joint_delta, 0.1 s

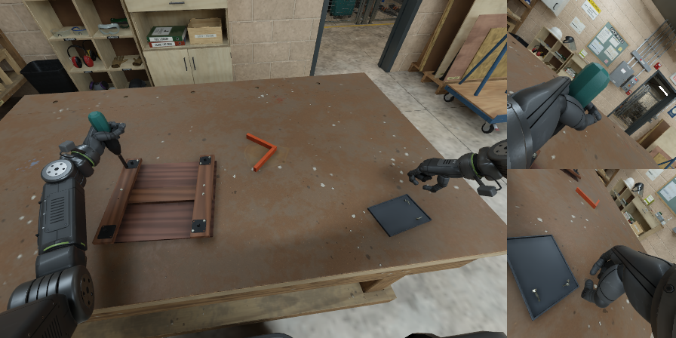R joints 76 81 -103 68 139 -49 -77, 461 -532 67, 0 0 -100, 77 64 1, 4, tips 14 28 91, 15 52 92, 6 37 62, -9 34 55, -18 33 49. L joints 33 18 10 61 96 -41 2, 700 296 185, 50 -87 -1, -86 -50 -9, 0, tips 12 -37 97, 18 -23 94, 6 -33 65, -8 -32 64, -19 -31 62. Torso joints 690. Base. Camera 128 -12 597, 65 -8 -75, -12 -99 0

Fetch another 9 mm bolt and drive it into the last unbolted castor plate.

R501499500499498500502499t500501500i500499500m500500499r500500500l501500499 L501494508488511494483500t511481491i504517484m500499494r500498491l501498488 B500500500
